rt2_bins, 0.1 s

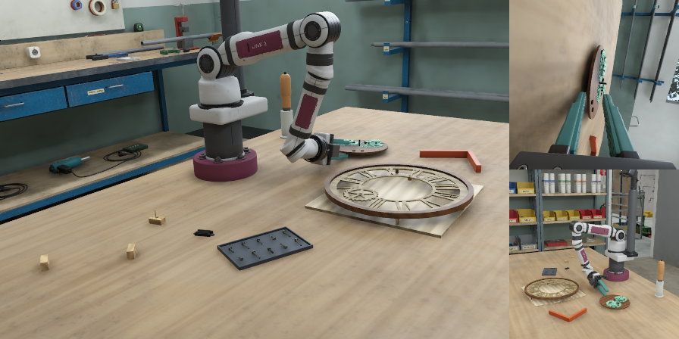R 206 259 27, -5 96 -26, -1 26 96, 26. Camera 939 -892 428, -65 69 -31, 74 67 -6

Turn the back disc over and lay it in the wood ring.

0 128 132 128 128 128 128 172
